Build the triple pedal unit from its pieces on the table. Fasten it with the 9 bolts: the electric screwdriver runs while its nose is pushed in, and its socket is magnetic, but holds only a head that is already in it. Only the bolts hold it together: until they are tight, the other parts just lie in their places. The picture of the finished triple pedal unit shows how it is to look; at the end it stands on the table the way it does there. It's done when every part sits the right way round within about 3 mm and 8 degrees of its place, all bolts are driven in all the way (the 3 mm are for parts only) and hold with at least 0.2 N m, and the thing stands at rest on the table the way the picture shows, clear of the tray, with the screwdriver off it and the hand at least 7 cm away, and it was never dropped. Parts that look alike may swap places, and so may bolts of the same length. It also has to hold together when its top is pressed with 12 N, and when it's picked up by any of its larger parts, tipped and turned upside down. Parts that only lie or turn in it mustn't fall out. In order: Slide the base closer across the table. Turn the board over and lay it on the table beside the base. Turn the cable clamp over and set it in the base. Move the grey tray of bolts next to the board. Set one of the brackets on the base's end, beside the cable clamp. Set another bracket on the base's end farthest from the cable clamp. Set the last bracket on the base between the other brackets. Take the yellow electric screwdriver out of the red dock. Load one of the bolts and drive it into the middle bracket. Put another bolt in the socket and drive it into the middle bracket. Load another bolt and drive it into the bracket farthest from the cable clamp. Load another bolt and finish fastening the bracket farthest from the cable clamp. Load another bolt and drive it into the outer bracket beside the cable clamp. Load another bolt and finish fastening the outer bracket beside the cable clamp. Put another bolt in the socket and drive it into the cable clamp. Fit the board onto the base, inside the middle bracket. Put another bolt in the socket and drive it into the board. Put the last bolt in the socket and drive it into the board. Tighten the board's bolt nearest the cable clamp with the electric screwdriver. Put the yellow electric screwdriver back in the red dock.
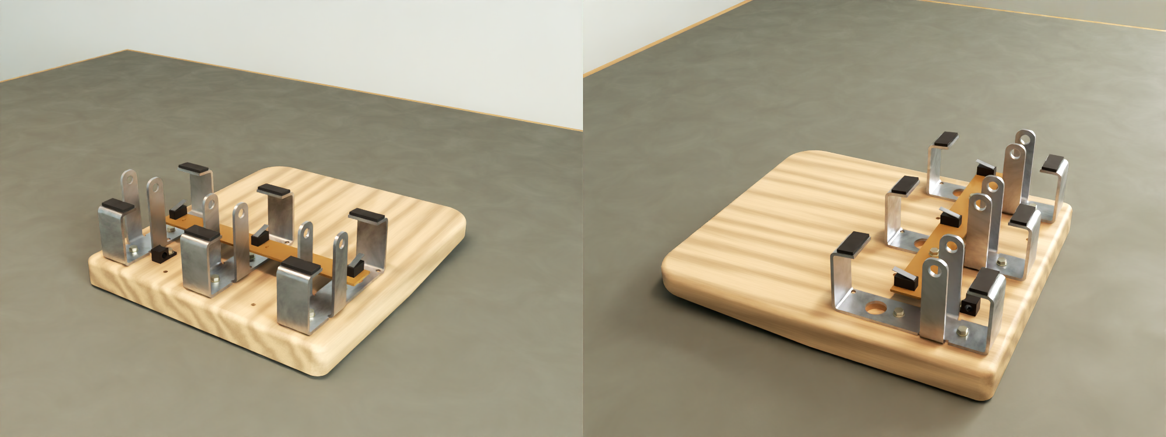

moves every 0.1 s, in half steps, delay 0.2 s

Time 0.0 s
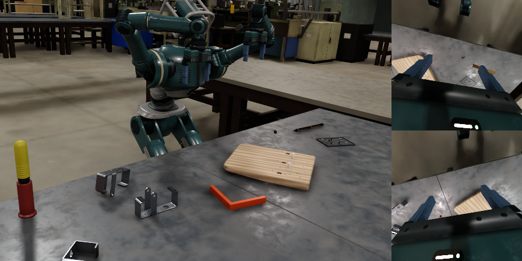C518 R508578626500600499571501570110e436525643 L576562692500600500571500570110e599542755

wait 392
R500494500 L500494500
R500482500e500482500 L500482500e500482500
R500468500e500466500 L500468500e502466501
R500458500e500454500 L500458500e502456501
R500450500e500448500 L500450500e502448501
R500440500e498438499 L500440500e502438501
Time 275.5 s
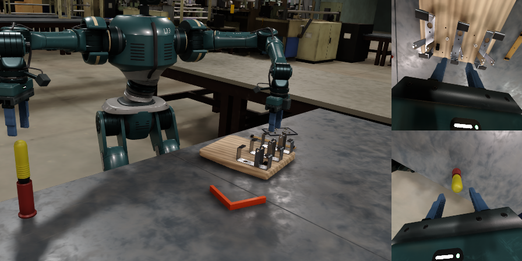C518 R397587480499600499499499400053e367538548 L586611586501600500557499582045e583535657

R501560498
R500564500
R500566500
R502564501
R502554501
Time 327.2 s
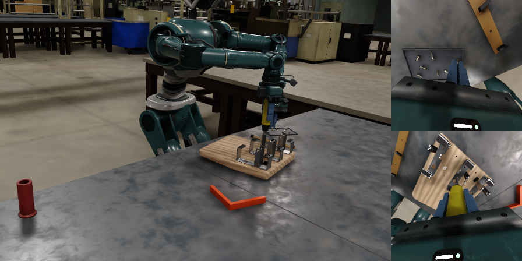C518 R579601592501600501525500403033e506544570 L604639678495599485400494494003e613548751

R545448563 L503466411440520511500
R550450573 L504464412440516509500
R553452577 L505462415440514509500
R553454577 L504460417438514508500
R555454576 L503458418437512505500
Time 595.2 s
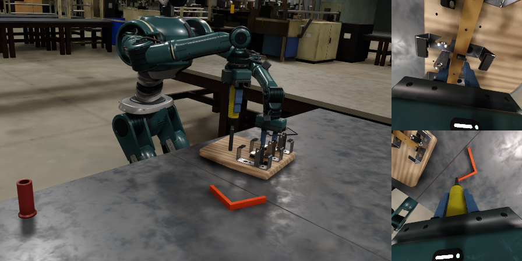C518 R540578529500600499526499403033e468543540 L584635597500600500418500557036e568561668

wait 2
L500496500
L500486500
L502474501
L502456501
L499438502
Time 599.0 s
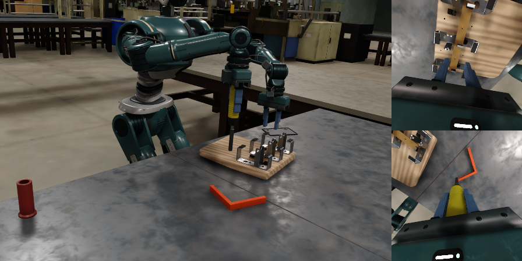C518 R540578529500600499526499403033e468543540 L584613597500600500418500557036e573550671

L511506531500488500500
L520512551500480500500
L530516572500474500500
L535520587500470500500
L536522595500468500500
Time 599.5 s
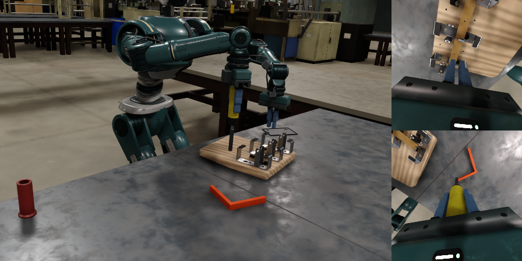C518 R540578529500600499526499403033e468543540 L587614603500600500413500550010e576550677

L535522597502466501500
L535522597502466501500
L537522598500468500500e515498588
L537522598500468500500
L537518593500466500500
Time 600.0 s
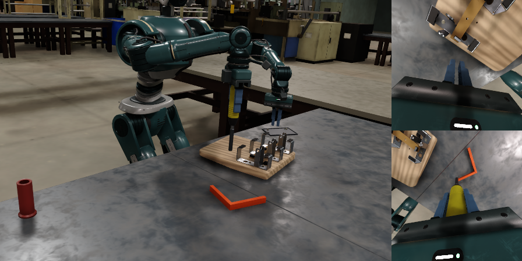C518 R540578529500600499526499403033e468543540 L596620628500600500402500522010e584552701

L537518593502466501500
L538520596502466501500
L538522596500466500500
L538520592500468500500
L538520592500468500500
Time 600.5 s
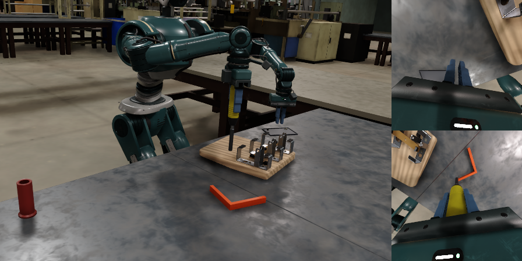C518 R540578529500600499526499403033e468543540 L606625654500600500400500490010e585552723

L538522592500466500500
L537524593500466500500
L536524592500466500500
L534524591500468500500e483496541
L531522584500472500500
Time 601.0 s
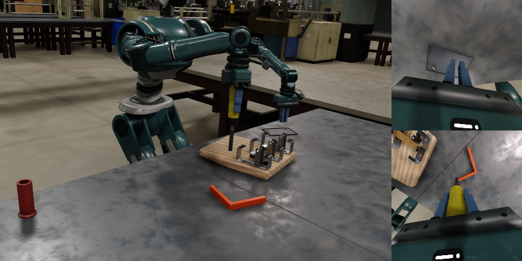C518 R540578529500600499526499403033e468543540 L616631679500600500408500460010e580553740

L525524568503478499500
L517524547503484499500
L511520524500492500500
L506512509
L502506501
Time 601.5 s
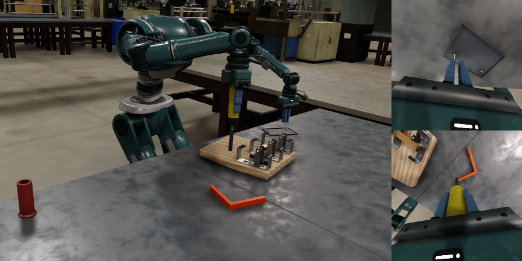C518 R540578529500600499526499403033e468542540 L624638698500600501420500440010e577554748

hold
hold
hold
L500498500500498500500
hold
L500500500
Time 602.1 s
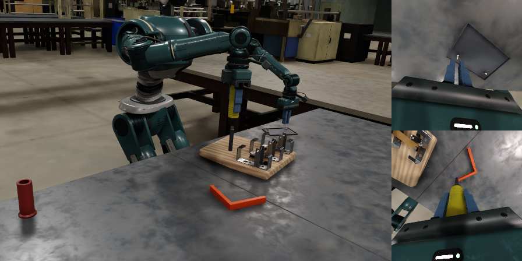C518 R540578529500600499526499403033e468542540 L624639699500600500421500439010e576554748

hold
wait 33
L499502502500496500500
L497508501500490500500
L497518498500486500500
L497524498500486500500
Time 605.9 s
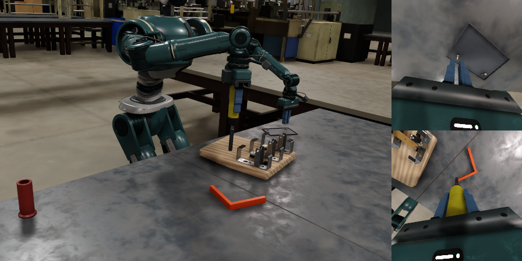C518 R540578529500600499526499403033e468542540 L624639699500600500422500437010e576554748

L500524500
L502520501500498500503
L500512500500500500503
L500504500500500500497
L500500500
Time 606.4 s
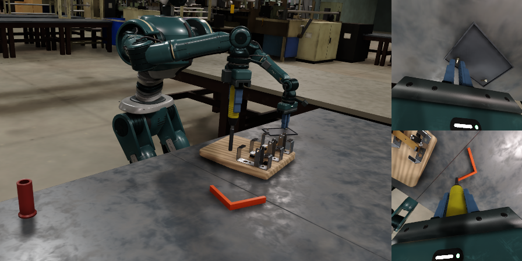C518 R540578529500600499526499403033e468542540 L624645699500600500428500431013e577557747

hold
L501498498
hold
L503500495
L506500494
L506500494
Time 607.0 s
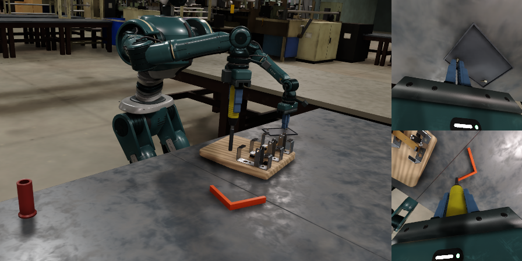C518 R540578529500600499526499403033e468542540 L624645699500600500428500431006e577557746

L506502494
L504506498
L500506500
L499504502
hold
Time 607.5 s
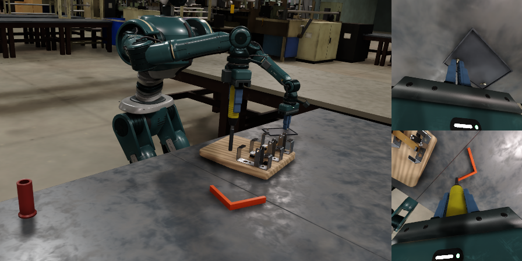C518 R540578529500600499526499403033e468542540 L626646698500600500428500431006e578558744

hold
L500500500500500500494
hold
hold
hold
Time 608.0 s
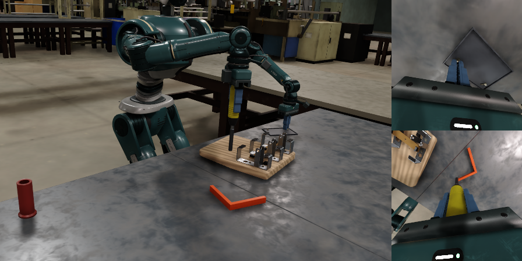C518 R540578529500600499526499403033e468542540 L625646698500600500428500431003e578558744

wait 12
R501498503
R502496508 L500494500
R505494518 L498488499498502499500
R511490543 L491474492494506501500
R518488569 L483460479488510504500
R525486587e522484507 L463454454474520507500
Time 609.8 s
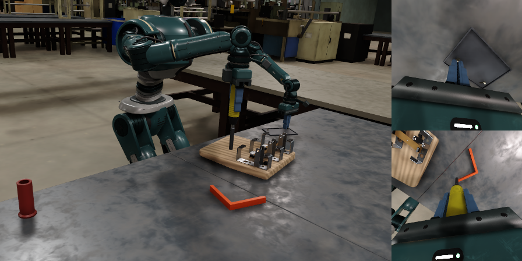C518 R541578532500600499526499403033e468542540 L625645697500600500427500432003e577557745

R530484598e530472510 L445456434463530509500e488490530
R531484606e536468514 L435460420456536510500
R531484606 L430460417451540506500
R533480604 L428454413446540503500
R531482603e550470525 L426454412444538502500e489504517
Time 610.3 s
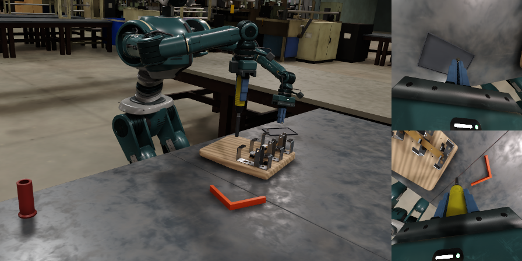C518 R549574557500600499526499403033e475538542 L613633682490595472414478455003e575555752

R530484605 L424454411443536499500
R531482603 L426454412444534495500
R530484605 L425454413442530491500
R529482602e559480545 L425452413440528490500
R528482604 L428452416439524487500
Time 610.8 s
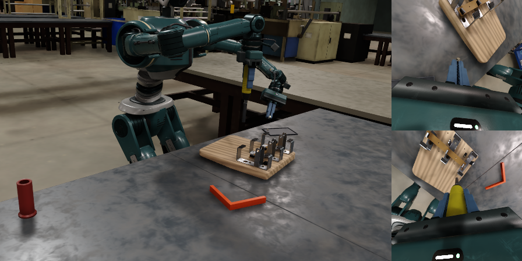C518 R557570585500600499526499403033e489532550 L593621659476571434405469501003e571558756

R528480604 L432452418440520485500
R530482605 L436454425443516485500
R531482603502500501500 L443460437452514486500
R528484601 L462472459466508490500
R526486596 L478484479480504494500
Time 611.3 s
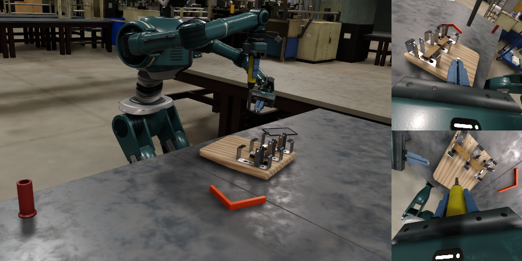C518 R565566613500600500526500403033e506527564 L575609637467533412406491532003e569569754

R520496575 L489494491
R514504552 L495498497498500499500
R507508526501502498500
R502508508
hold
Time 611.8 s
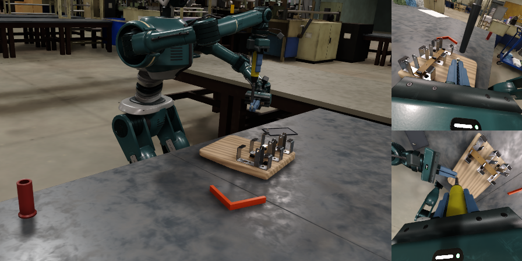C518 R570565634499600500526500403033e516525581 L570606633466523409406499535003e567576752

hold
R500498500
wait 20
R500500500
R503504499
R504508498
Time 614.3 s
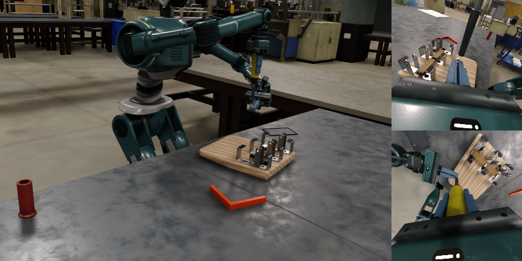C518 R570566634500600500525501403033e517526581 L570606633466523409406499535003e567576752

R503508499
R503506499
R503506499
R503504499
R503502499
